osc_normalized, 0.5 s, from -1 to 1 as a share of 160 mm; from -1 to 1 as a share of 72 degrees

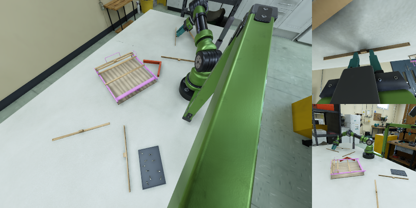R 314 -489 27, 62 26 -74, -38 92 0, 31. Camera 12 444 528, 23 -41 -88, -87 -49 0

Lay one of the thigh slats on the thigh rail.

[0.034, 0.010, -0.040, 0.000, 0.000, 0.000, 0.33]
